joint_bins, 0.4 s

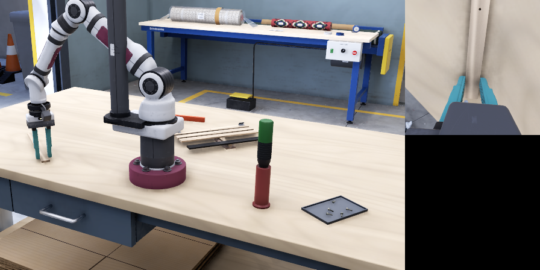R joints -97 45 103 -9 37 34, -48 405 17, 0 0 -100, 80 -60 0, 25. Camera -1171 -719 600, 85 42 -32, 44 -90 2

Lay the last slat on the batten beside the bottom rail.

137 109 133 124 144 124 1
